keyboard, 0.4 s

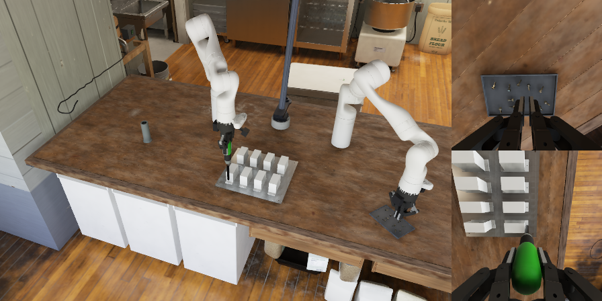R -23 975 1244, 0 100 1, -38 1 -93, 34. L 645 1132 1000, 0 100 1, 47 0 -88, 7. Camera 1190, -2 62 78, 100 3 0

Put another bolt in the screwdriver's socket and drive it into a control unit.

R> x10 L> d2 f12
